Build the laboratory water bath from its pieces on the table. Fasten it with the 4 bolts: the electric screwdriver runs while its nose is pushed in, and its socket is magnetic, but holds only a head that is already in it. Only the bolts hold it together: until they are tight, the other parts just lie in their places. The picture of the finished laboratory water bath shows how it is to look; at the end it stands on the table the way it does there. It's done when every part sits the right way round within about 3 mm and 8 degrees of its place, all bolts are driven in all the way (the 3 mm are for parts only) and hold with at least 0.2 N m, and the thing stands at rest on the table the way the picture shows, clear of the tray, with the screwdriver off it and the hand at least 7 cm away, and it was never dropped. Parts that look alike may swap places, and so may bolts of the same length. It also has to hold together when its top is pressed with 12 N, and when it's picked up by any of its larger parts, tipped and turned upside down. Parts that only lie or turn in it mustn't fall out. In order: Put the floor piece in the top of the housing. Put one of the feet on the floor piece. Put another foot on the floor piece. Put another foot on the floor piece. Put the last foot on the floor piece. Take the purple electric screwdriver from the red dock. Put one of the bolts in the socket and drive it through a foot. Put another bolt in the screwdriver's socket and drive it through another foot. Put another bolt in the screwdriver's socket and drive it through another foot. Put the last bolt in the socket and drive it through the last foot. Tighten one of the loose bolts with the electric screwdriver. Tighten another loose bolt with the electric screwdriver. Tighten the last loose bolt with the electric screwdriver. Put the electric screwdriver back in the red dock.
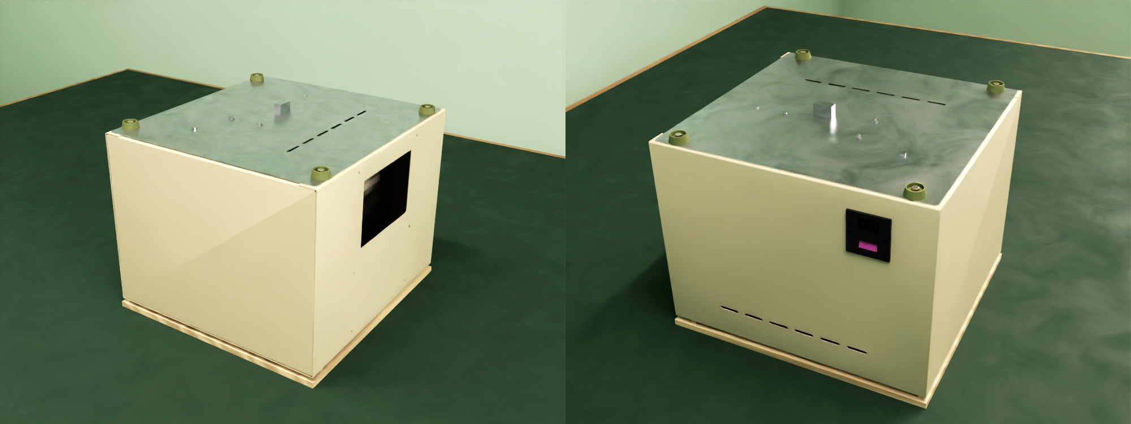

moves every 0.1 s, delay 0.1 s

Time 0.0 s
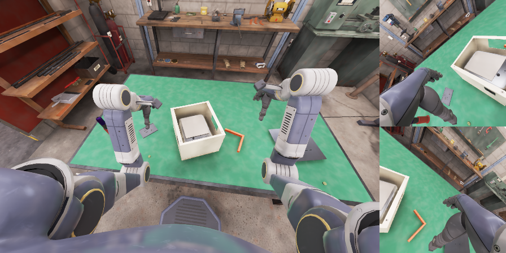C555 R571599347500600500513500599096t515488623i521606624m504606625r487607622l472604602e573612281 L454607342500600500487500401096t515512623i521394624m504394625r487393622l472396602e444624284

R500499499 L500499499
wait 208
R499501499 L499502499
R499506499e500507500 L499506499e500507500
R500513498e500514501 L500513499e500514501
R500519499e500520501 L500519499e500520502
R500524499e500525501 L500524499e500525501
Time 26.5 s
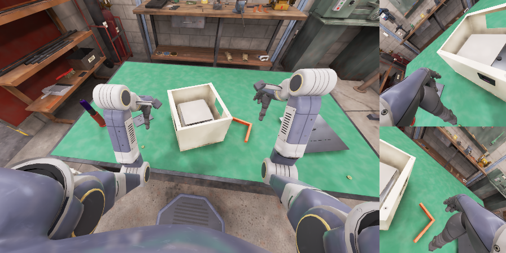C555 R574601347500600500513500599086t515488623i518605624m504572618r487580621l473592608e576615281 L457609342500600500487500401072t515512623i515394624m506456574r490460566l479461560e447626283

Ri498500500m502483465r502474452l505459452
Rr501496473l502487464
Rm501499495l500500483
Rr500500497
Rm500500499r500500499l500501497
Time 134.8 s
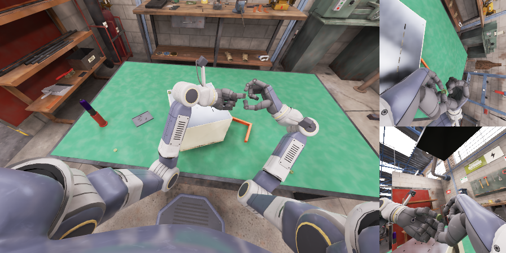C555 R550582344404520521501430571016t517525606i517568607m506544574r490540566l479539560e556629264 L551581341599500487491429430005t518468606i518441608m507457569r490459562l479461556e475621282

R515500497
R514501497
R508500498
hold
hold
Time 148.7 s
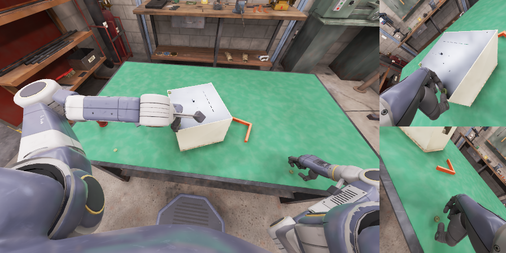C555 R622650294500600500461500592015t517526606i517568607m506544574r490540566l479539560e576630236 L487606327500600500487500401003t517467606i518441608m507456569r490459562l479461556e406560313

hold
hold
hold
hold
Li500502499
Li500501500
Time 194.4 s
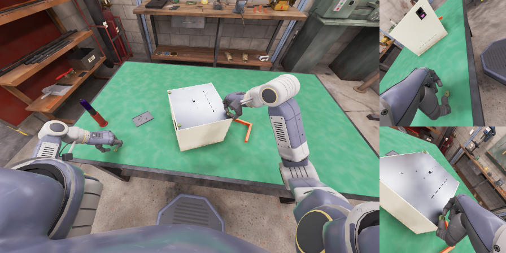C555 R543606342500600500462500592004t518532607i519559608m507544569r490541562l479540556e589610278 L402650322501600500408501461014t518474606i517432608m506457574r490460566l479461559e390604240

hold
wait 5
Ri500498499
Ri500499500
Rt500499500i500501500
Rt500497501i500502500
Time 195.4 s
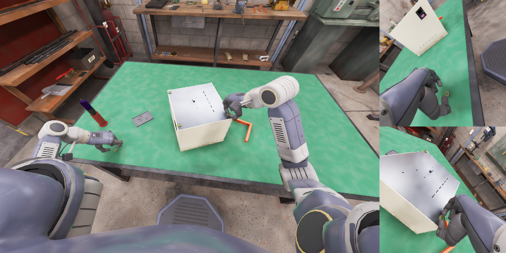C555 R543607342500600500462500592004t518532607i519559608m507544569r490541562l479540556e589611277 L402650322501600500408501461014t518474606i517432608m506457574r490460566l479461559e390604240

Rt500496500i500504500
Rt500495500i500507500
Rt500497499i499506499m500500503r500500502l500500502
Rt500499500m500500504r500499503
Ri499501500
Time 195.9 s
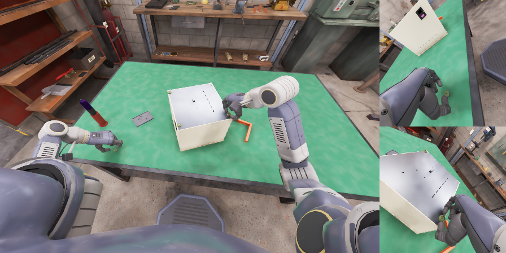C555 R543607342500600500462500592013t518527606i518566608m507544570r490541562l479540557e589611277 L402650322501600500408501461014t518474606i517432608m506457574r490460566l479461559e390604240

Rr500500502l500500501
Rm500500501r500500502l500499501
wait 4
R500497499
R500493499
R501490499
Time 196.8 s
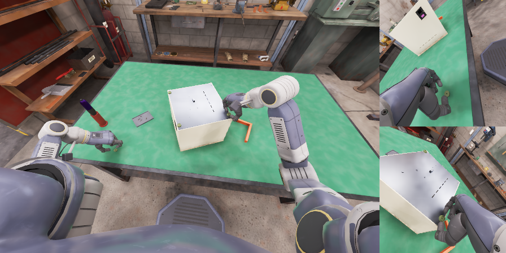C555 R543606342500600500462500592013t518527607i517567608m507544574r490540566l478539559e589610278 L402650322501600500408501461014t518474606i517432608m506457574r490460566l479461559e390604240

R501488498
R500488498
R500489498
R501492498
R501494498
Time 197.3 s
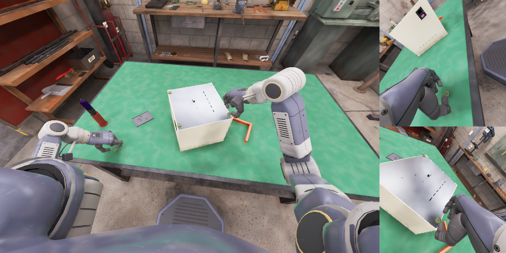C555 R543601341500600500462500592013t518527607i517567608m507544574r490540566l478539559e590607281 L402650322501600500408501461014t518474606i517432608m506457574r490460566l479461559e390604240

R500496498
hold
hold
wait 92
L500501500e497497501
L500503500
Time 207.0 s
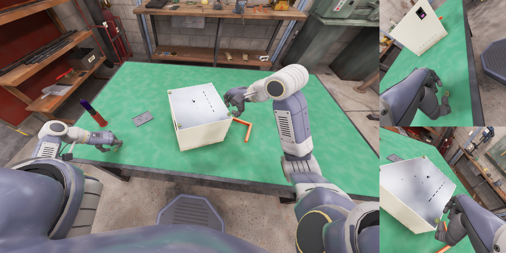C555 R542599341500600500462500592013t518527607i517567608m507544574r490540566l478539559e590606282 L402650322501600500408501461014t518474606i517432608m506457574r490460566l479461559e390604240

L500504500
L500504500
L500504500
L500505500
L500505500
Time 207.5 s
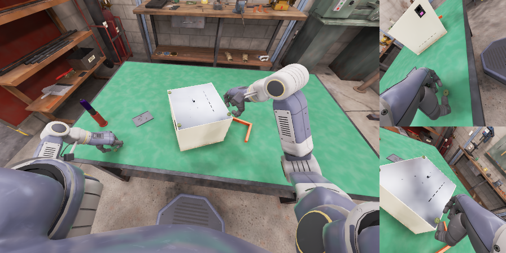C555 R542599341500600500462500592013t518527607i517567608m507544574r490540566l478539559e590606282 L402653322501600500408501461014t518474606i517432608m506457574r490460566l479461559e390604241

L500504500
L500504499
L501505499
L501505499
L500504499
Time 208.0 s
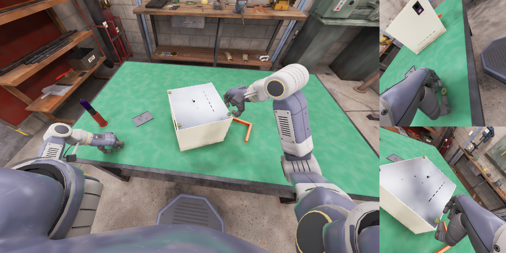C555 R542599341500600500462500592013t518527607i517567608m507544574r490540566l478539559e590606282 L401656323501600500408501461014t518474606i517432608m506457574r490460566l479461559e391605241

L500504499
L500504499
L500499499
hold
hold
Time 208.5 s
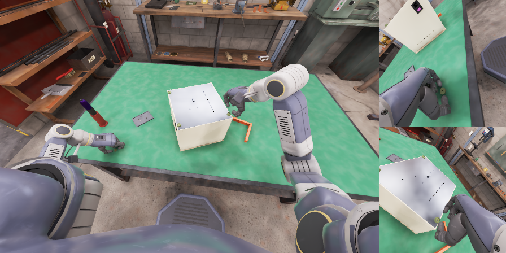C555 R542599341500600500462500592013t518527607i517567608m507544574r490540566l478539559e590606283 L401657323501600500408501461014t518474606i517432608m506457574r490460566l479461559e391605242

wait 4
Li500501500
Lt500495500i500505500
hold
Li501505500
Lt500498500i501505500
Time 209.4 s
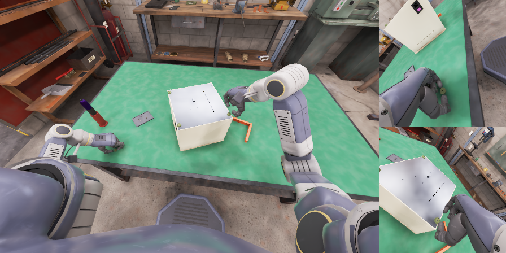C555 R542599341500600500462500592013t518527607i517567608m507544574r490540566l478539559e590606282 L401657323501600500408501461009t518470606i518436608m506457574r490460566l479461559e391605241

Li501505500
Lt500498500i500502500
Lt500501499i500501499
L500500498t500498498i500503498m500500498r500500497l500500498
Lm501500497l501500497
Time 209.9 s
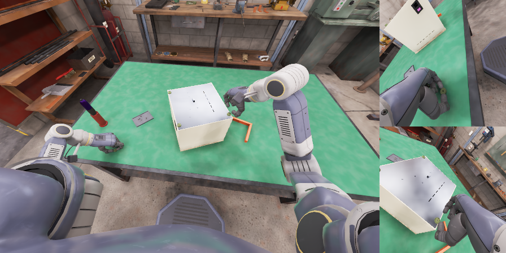C555 R542599341500600500462500592013t518527607i517567608m507544574r490540566l478539559e590606283 L401657323501600500408501461006t517469607i518439608m506457574r490460566l479461559e391605241

Lt501496499i501504499r500500497
Li501504499m500500497r500500497l501499498
Lm500500497r500500497l500500498
Lm500500497r500500497l500500498
Li500504498m500500497r500500497l500500498
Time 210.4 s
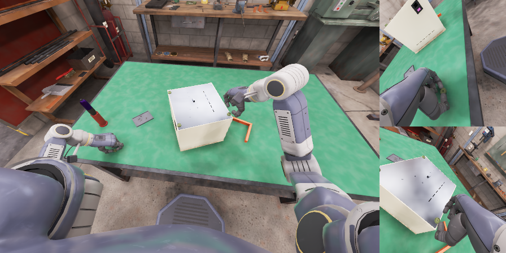C555 R542599341500600500462500592013t518527607i517567608m507544574r490540566l478539559e590606283 L401657322501600500408501461004t518467606i519440608m506457569r490460561l479460555e391605241

Lt500498499m500500497l500499498
Lm500500497r500499498l500499498
Lm500499498
L501499499t500499500r499499499
L501497500i501503499m500499500r499499500
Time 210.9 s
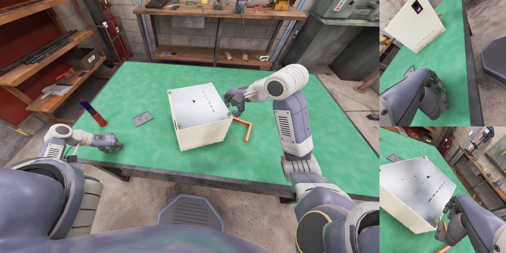C555 R542599341500600500462500592013t518527607i517567608m507544574r490540566l478539559e590606283 L401656323501600500408501461004t518467605i518440607m507456565r491459558l479459552e391605241

L501494500t500501500m500500501l500500501
L501492500i500502500m500500502r500500502l500500502
L500491499i500501500m500501503
L500490499t500498499i500501500r500500502
L500492499m500500502l501501501
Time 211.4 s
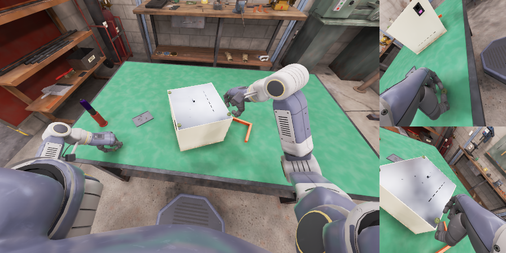C555 R542599341500600500462500592013t518527607i517567608m507544574r490540566l478539559e590606282 L401653323501600500408501461005t518468606i518442607m506456566r490459559l478459554e390604241

L501496499r500500501l501501501
Li500502499m500500501r500500501
Lm500500501l500500501
Lr500500501
Lm500500501
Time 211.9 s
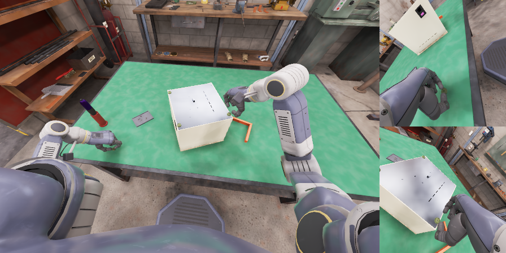C555 R542599341500600500462500592013t518527607i517567608m507544574r490540566l478539559e590606282 L401652323501600500408501461003t518467606i518441608m507456569r490459561l479460555e390604241

hold
Lt499500500
hold
hold
hold
Lt500499499
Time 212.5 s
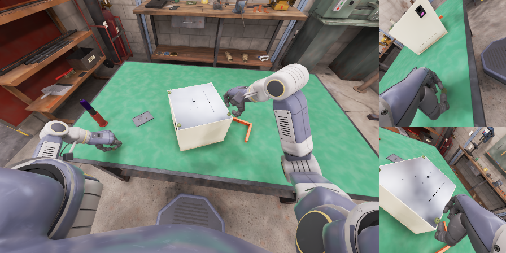C555 R542599341500600500462500592013t518527607i517567608m507544574r490540566l478539559e590606282 L401652323501600500408501461004t517467606i518441608m507456569r490459562l479460556e390604241

hold
hold
Lt501500500
hold
hold
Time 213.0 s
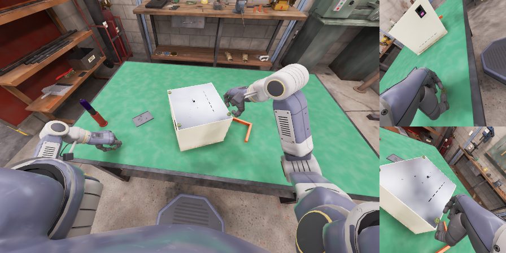C555 R542599341500600500462500592013t518527607i517567608m507544574r490540566l478539559e590606282 L401652323501600500408501461004t517467606i518441608m507456569r490459562l479460556e390604241

hold
Lt499499499
hold
hold
hold
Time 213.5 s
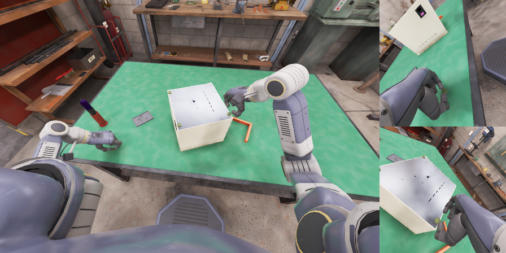C555 R542599341500600500462500592013t518527607i517567608m507544574r490540566l478539559e590606282 L401652323501600500408501461004t517467606i518441608m507456569r490459562l479460556e390604241

Lt500499500
hold
hold
hold
hold
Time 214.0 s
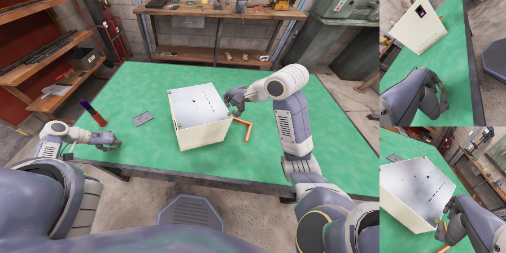C555 R542599341500600500462500592013t518527607i517567608m507544574r490540566l478539559e590606282 L401652323501600500408501461004t517467607i518441608m507456569r490459562l479460556e390604241

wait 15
Lt501499499
hold
hold
R501498498 L501497499t500499499
R502491497501500503500 L503490500499499500500
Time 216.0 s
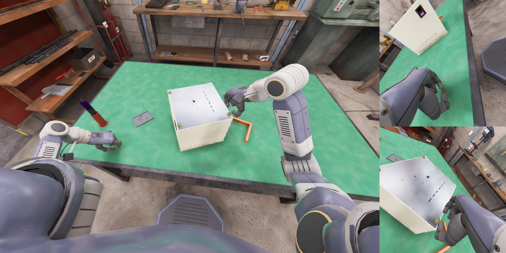C555 R542599341500600500462500592013t518527607i517567608m507544574r490540566l478539559e590606282 L401652323501600500408501461004t518467607i518441608m507456569r490459562l479460556e390604241

R503485494502499506500 L507482500497497500500
R505483490504498510500 L516475502494493500500
R507484485505498514500 L526471504492489499500e492490507
R509486482505497516500 L532470505490487499500
R509487480506497517500t500499500 L535471505489486498500
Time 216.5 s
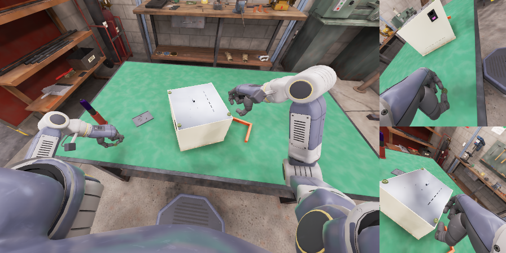C555 R544591336482598506460487591013t518527607i517567608m507544574r490540566l478539559e591608279 L410640324502599490414497450004t518467606i518441608m507456569r490459562l479460556e388601243

R509489480506497518500 L536473505489486498500
R509490481506497518500 L535474504489486498500
R509492482505497518500 L536473505489485498500e493489522
R508493485505497518500 L537473506489485497500
R508494489505497518500 L537474506489486497500t499499499
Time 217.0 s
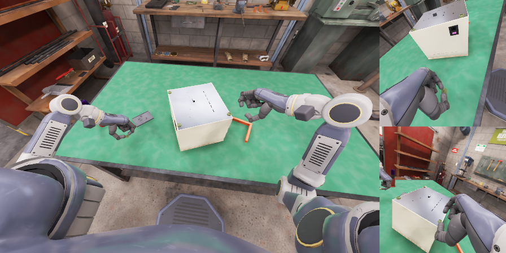C555 R547585327450585515464464586014t518526607i517567608m507544574r490540566l478539559e587619265 L429625326510595471430486430004t518467606i518441608m507456569r490459562l479460556e384596253

R509494493505497518500i500501500 L536476507488486498500
R510496497505497518500 L535476507488485498500e497483531
R510498500505497518500 L535475506489485498500
R511498503504497518500 L535474505489485498500
R511499506504497518500 L536475504489485497500
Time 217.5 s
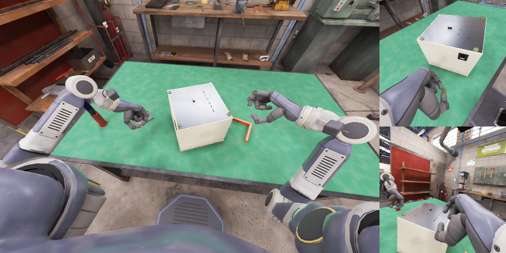C555 R551582325424562519475445580015t518526607i517568608m507544574r490540566l478539559e578627256 L449611330524586455450472418003t517467606i518441608m507456569r490459562l479460556e382588269

R511501511504497518500 L536476504489485497500
R510502515504497518500 L535477505489485497500e507483530
R510502517504497518500 L537477505490485496500
R509502518504497518500 L539479504490485495500
R507502518503497518500 L539482503491485493500e512493523
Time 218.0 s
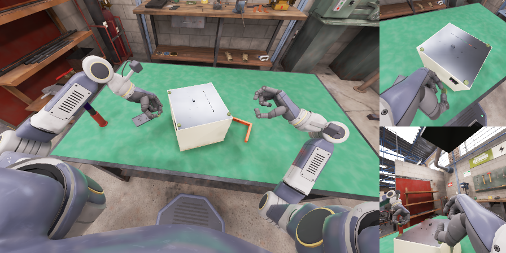C555 R556581333407531517491433574015t518526607i517568608m507544574r490540566l478539559e573629254 L470598332542574448471457415003t517467606i518441608m507456569r490459562l479460556e386579286

R504501517503497517500t500499500 L539486503492485492500
R499501514503498515500 L541489503493485491500
R494501511502499513500 L542491504494485490500e514502518
R490500507502499509500e495501499 L541492504494486490500
R489500503501499505500 L541492504495486490500
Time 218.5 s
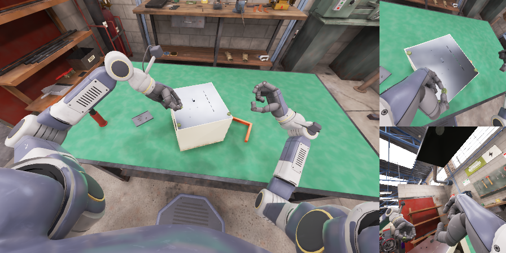C555 R555581341401503514508430571015t518526607i517568608m507544574r490540566l478539559e570629256 L493590335566558453487447416003t517467606i518441608m507456569r490459562l479460556e393577297

R493500500 L541493504495485490500
L541494503495485490500
R500499499 L542493503495485489500
L543493503496485489500
L542493503496485490500e525502518
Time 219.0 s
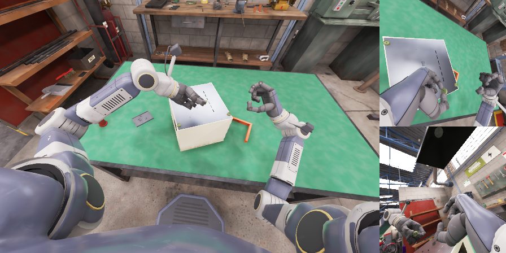C555 R553581342401500513509429570015t518526607i517568608m507544574r490540566l478539559e569629255 L517586338587540469499440420003t517467606i518441608m507456569r490459562l479460556e403580306

L541493503495485490500
L542494503495485490500
L541495503495486490500e536505516
L538495502496488492500
L532496500497490494500
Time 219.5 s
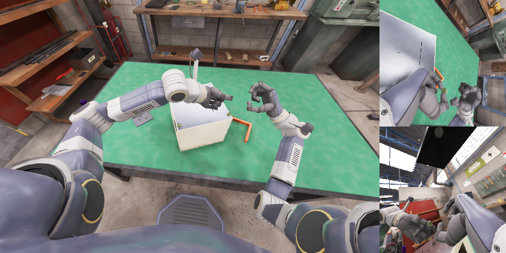C555 R553582342401500513509429570015t518526607i517568608m507544574r490540566l478539559e568629255 L541583341597521491508433426003t517467606i518441608m507456569r490459562l479460556e420582316

L522498499498494496500
L513499499500497497500
L505499499
L501500499500499500500
L499500499e500496502
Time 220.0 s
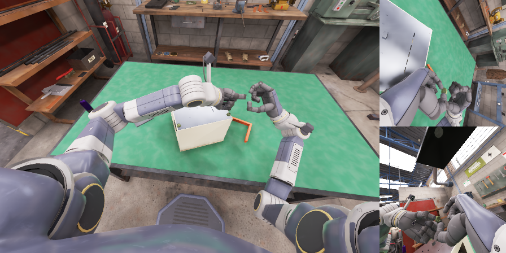C555 R553582342401500513509429570015t518526607i517568608m507544574r490540566l478539559e568630255 L550582341599516498510431428003t517467606i518441608m507456569r490459562l479460556e431585319

hold
hold
hold
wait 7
Li500503499
hold
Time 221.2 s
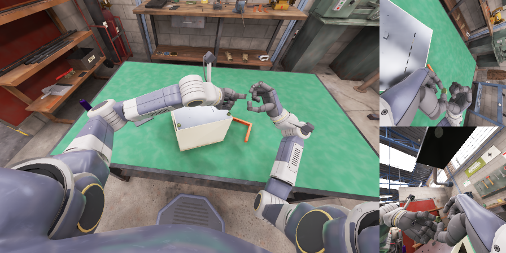C555 R553581342401500513509429570015t518526607i517568608m507544574r490540566l478539559e568629255 L550582341599516499510431428003t517467606i518441608m507456569r490459562l479460556e431583319

hold
hold
hold
R496499500
R491499501
R489499501
